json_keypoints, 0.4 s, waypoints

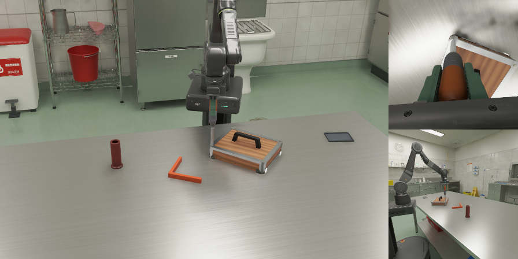R 530 38 212, 1 1 -100, -100 -5 -1, 30. Base. Camera 2184 189 1005, -88 -12 -47, -14 99 1
{"arm": {"points": [528.5, 37.2, 332.1, 554.7, 39.3, 212.4, 504.7, 36.8, 211.9]}, "base": [0.0, 0.0, 0.000]}

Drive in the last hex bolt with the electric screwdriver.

{"arm": {"points": [528.5, 35.5, 335.7, 538.7, 37.9, 215.7, 518.7, 36.0, 215.6]}, "base": [0.0, 0.1, 0.000]}
